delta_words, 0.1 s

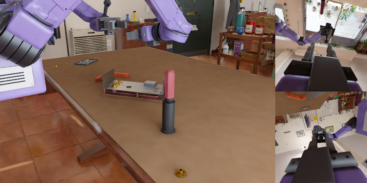R -17 126 942, -68 17 72, -73 1 -69, 31. L -78 95 1017, 51 -1 -86, 86 0 51, 44. Base. Camera 1155, -1 35 94, 100 2 0

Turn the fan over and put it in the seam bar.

R left 30 up 26 away 28 tipaway 6 cw 10 tipleft 5 close 31 L right 0 tipaway 0 B500500500
